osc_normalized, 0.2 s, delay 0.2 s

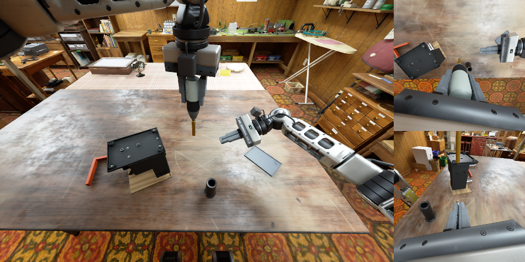R 449 -102 174, -12 90 -41, 94 24 26, 2. L 424 10 374, 0 0 -100, -26 -97 0, 37. Base. Head 0 46. Camera 121 0 564, 70 0 -72, 0 -100 0

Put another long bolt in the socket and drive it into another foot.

[-0.013, 0.175, 0.066, 0.136, 0.148, -0.101, 0.99, 0.000, 0.000, 0.000, 0.000, 0.000, 0.000, 0.51, 0.000, 0.000, 0.000, 0.000, 0.000]
